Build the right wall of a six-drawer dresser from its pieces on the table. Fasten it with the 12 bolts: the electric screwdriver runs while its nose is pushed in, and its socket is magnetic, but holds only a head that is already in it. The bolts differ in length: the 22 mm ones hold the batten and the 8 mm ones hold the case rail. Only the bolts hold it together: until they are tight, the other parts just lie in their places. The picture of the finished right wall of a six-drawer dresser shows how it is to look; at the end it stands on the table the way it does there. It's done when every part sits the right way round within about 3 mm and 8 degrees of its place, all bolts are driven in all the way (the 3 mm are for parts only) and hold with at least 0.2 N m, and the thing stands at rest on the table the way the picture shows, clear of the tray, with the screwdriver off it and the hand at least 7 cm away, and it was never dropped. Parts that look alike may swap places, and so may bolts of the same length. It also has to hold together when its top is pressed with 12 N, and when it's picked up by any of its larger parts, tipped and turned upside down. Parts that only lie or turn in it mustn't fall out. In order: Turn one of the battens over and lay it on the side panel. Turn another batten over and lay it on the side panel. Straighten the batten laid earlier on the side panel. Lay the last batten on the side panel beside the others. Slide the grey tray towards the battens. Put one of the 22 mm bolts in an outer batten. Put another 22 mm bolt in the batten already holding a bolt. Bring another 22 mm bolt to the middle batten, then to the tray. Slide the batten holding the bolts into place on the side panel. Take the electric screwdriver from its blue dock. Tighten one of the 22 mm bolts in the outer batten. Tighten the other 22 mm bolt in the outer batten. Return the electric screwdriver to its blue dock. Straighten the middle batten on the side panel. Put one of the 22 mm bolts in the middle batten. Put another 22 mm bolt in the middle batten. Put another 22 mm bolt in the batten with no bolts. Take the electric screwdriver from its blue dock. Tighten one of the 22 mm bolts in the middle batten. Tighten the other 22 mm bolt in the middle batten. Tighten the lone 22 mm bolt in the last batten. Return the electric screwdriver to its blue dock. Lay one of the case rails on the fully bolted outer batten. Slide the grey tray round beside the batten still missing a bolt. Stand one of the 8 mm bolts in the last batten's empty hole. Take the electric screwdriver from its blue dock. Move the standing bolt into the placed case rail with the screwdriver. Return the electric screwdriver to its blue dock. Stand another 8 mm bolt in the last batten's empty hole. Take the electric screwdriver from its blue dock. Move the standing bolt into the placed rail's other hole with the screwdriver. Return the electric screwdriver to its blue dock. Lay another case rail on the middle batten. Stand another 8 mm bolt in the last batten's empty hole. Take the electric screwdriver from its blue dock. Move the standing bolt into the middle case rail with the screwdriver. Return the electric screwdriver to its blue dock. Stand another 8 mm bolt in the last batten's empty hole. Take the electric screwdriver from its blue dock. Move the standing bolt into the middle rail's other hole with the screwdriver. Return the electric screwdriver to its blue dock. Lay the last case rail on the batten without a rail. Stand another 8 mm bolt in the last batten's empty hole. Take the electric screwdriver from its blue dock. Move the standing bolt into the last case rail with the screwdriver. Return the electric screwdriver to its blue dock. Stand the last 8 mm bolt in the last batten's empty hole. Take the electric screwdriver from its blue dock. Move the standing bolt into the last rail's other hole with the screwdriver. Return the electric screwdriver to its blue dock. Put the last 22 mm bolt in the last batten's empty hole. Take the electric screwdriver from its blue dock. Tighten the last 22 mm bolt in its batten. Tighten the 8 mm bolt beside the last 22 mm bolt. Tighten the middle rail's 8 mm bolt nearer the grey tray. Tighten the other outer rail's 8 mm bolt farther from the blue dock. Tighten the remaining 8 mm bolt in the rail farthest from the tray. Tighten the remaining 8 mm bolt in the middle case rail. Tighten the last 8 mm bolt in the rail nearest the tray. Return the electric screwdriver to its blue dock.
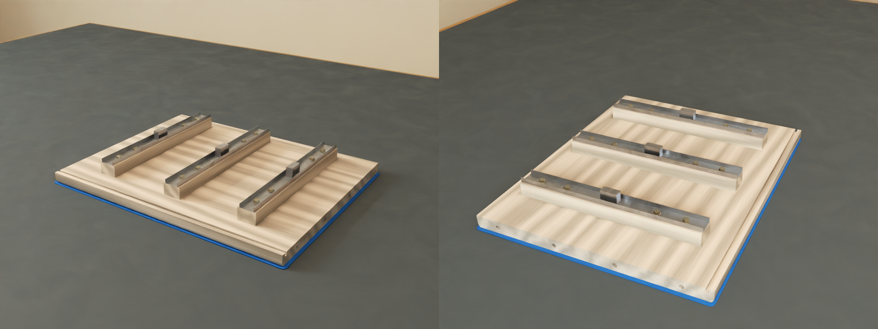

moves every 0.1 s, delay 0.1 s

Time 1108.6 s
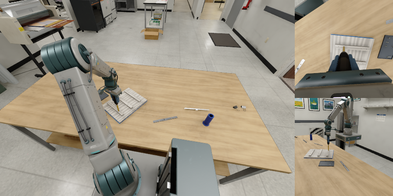C546 R441659393500600499415500552029e443542328 E420547

hold
R500504500500501500500
hold
hold
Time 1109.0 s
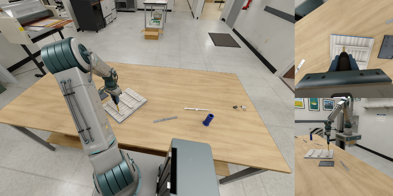C546 R441659393500600498415500552029e443542328 E420547

R500499500500500500500
hold
R500501500
hold
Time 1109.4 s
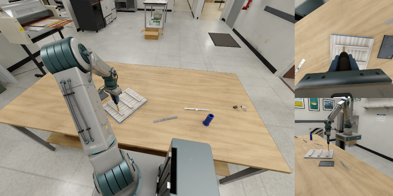C546 R441658393500600498415501552029e443541328 E420547

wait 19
R500500500
R500497500
R502492500
R505485499
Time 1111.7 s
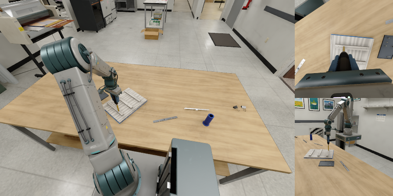C546 R441658393500600498415501552029e443541327 E420547

R514482498
R523484496
R536487494
R545489492
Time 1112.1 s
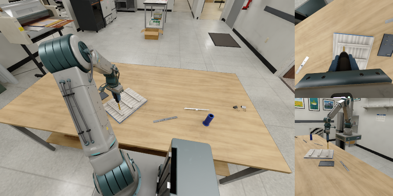C546 R446652392500600499415500552029e446538324 E420547

R550491492
R552493492
R555493492
R556493492
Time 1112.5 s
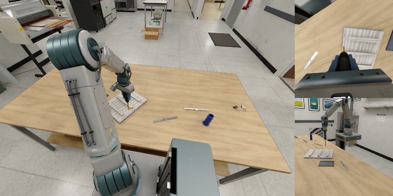C546 R465649389499600499415500552029e455534322 E420547

R556492492
R555492493
R555493493
R555493492
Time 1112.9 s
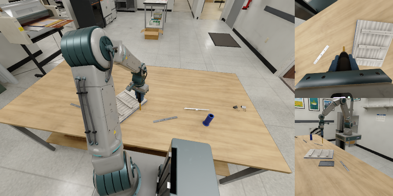C546 R491646386499600499415500552029e467533322 E420547

R554493491
R553492492
R553494492
R553494491
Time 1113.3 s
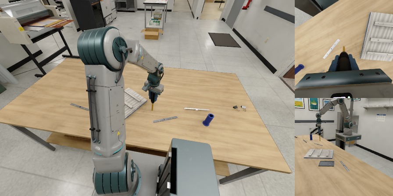C546 R510643384499600499415500552029e473533323 E420547

R554494491
R555492492
R555492493
R555491493
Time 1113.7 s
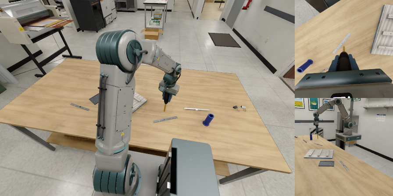C546 R532641380499600499415500552029e483535326 E420547

R554492492
R554493492
R555493492
R555493492
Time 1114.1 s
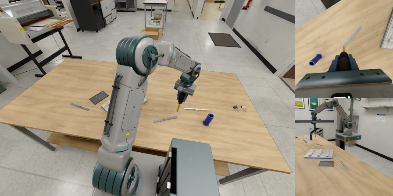C546 R557638377499600499415500552029e497542329 E420547

R555492491
R554492491501500499500
R552492492
R550493492
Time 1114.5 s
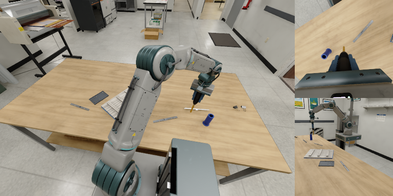C546 R579635374499600499415500552029e510549331 E420547

R548494493
R546496494
R540498494
R534500494
